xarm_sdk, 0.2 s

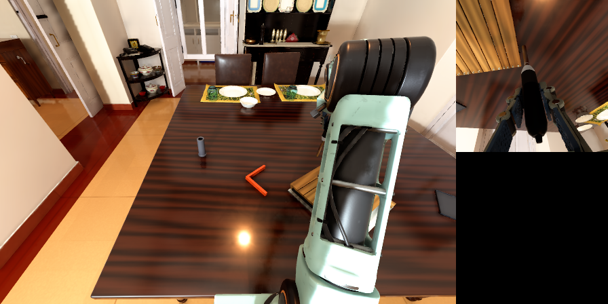R 641 -301 275, 32 -38 -87, 76 65 0, 29. Base. Camera 5 135 688, 75 -1 -66, -1 -100 0
arm.set_servo_cartesian([641.4, -301.1, 275.4, -179.9, 29.6, 130.7])
arm.set_gripper_position(179)
base.move(0.0, 0.0, 0.0)

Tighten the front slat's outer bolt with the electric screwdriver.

arm.set_servo_cartesian([631.1, -344.0, 273.4, -179.5, 30.0, 124.9])
arm.set_gripper_position(2)
base.move(0.0, -0.1, 0.0)
